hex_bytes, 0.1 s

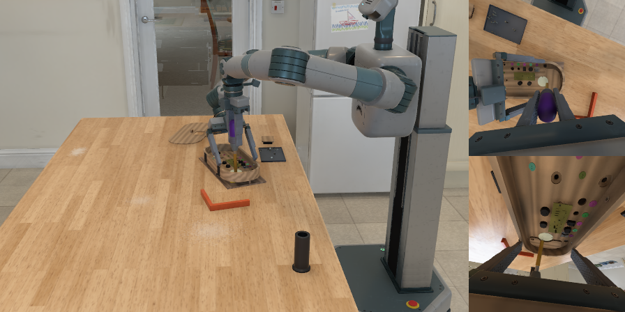R 2 734 1861, 27 70 -66, 93 0 37, 128. L -3 654 1831, 3 100 2, 53 0 -85, 34. Base. Camera 1562, 0 36 93, 100 1 0

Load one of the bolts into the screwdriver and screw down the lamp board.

80080080080080080000080480C800800800800CF1800800800
